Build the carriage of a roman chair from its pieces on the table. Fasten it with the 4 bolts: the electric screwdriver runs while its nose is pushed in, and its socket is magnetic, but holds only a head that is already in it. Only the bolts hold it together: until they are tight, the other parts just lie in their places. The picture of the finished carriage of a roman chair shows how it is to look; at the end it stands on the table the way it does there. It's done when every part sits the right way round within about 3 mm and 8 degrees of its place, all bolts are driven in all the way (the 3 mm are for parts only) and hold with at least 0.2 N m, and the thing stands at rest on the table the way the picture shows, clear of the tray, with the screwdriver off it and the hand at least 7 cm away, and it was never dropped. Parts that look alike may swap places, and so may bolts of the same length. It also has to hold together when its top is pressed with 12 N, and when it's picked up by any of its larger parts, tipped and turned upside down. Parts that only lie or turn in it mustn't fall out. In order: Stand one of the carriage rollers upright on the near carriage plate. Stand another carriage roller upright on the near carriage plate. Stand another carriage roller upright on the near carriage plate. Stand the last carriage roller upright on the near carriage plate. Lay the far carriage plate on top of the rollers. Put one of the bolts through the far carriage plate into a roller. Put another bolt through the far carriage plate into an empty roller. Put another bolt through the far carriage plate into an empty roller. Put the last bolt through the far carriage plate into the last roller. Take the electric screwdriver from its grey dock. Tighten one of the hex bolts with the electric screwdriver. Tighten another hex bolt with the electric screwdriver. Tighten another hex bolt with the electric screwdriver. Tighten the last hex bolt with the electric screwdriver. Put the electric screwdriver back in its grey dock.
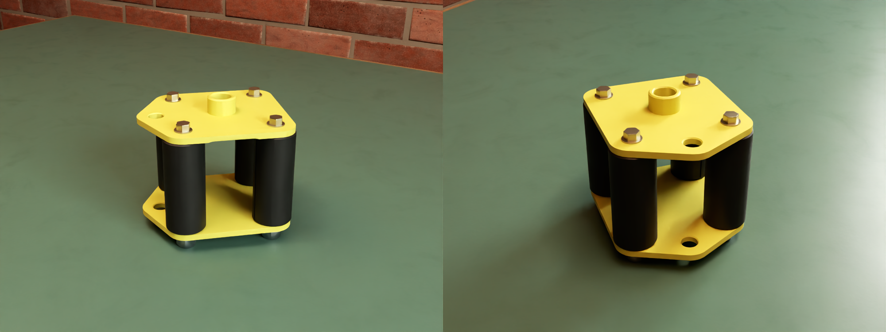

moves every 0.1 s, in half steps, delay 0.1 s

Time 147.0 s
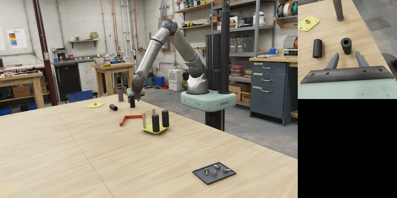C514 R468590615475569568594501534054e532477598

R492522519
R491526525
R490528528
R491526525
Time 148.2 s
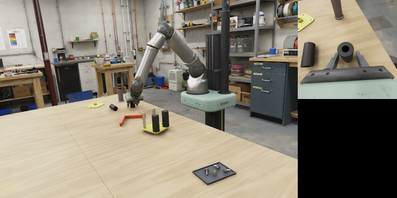C514 R464600624475569568594500534053e526482597

R500500500500500500460
hold
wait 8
R500500500498500500500
R500496498492500498500
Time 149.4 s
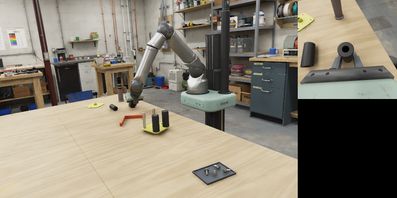C514 R464600624476569568594500534033e525482597

R500492498485500495500
R500490498474500488500
R500488498462500486500
R500488498453502481500
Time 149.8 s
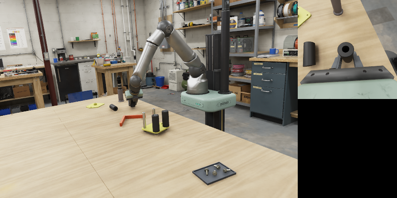C514 R464598624480580557594499534033e526478604

R500490498446500478500
R501496496441500479500
R503498495441500479500
R502502492441500479500
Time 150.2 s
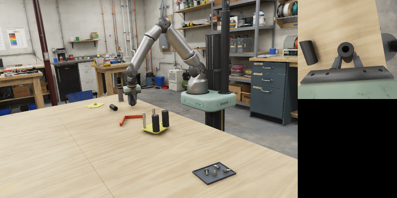C514 R465597623497599515594498534033e524471633

R501506494441500479500
R501508494442500477500
R502508492440500476500
R503508495441500479500
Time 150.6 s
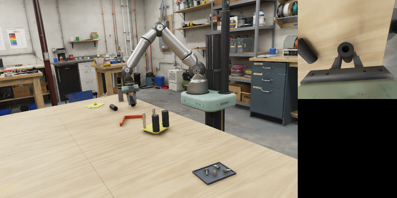C514 R465598621511597477594498534033e519476652

R503506497445500480500
R501506496452500483500
R500508498464500488500
R502508498477502491500
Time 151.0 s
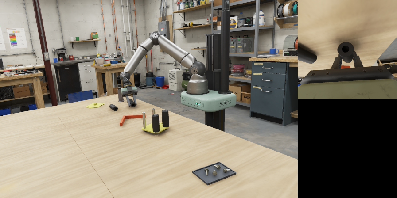C514 R466600620524577441594499535033e513493678

R500510500487500495500
R500506498493500496500
R500504500
hold
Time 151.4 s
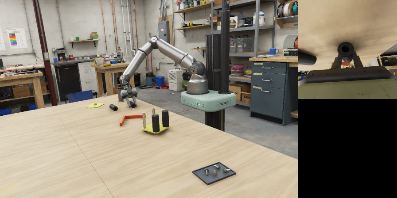C514 R466602620525572436594498535033e511497682

hold
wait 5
R500502500498500500514
hold
hold
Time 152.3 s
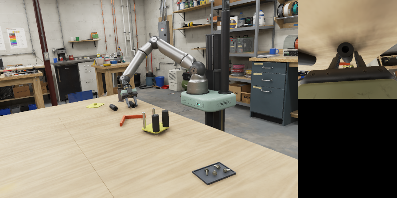C514 R466602620525572435594498535047e511497682

hold
hold
R498500500504500501500
R498500502509500504500
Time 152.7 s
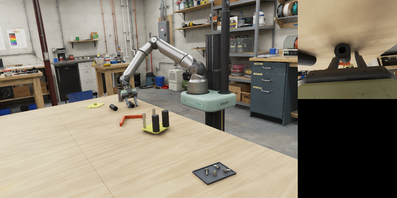C514 R466602620525572435594498535047e511497682

R500500502515500507500
R500502500521500509500
R500504500528500510500
R500502502532500511500
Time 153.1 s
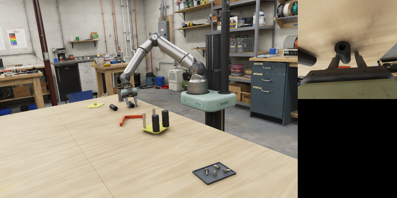C514 R466602620521581446594499535047e512492677

R499502504534500512500
R499502504534500512500
R499500504534500512500
R499498504534500514500
